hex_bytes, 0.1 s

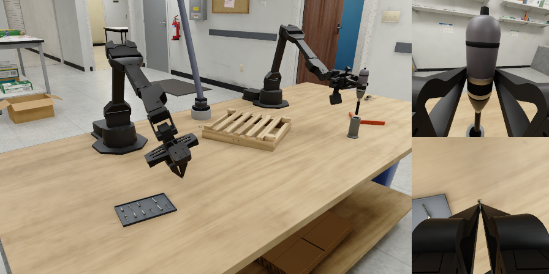R -71 448 815, 25 96 15, 87 -29 40, 2. L 635 286 1270, 46 1 -89, -89 0 -46, 35. Camera 512, 0 37 93, 100 0 0

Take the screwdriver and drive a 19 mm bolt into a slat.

85791F81D742836864FE08878927ED7BD82F7BC9E8
